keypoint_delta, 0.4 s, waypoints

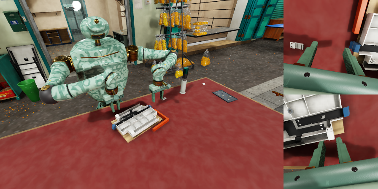R -182 495 601, 0 100 0, -79 0 -62, 25. L 87 536 743, 0 100 -1, -86 -1 -51, 58. Base. Camera 598, -3 55 83, 100 5 0

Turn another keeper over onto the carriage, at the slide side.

R500500500 L500500500 B490515500
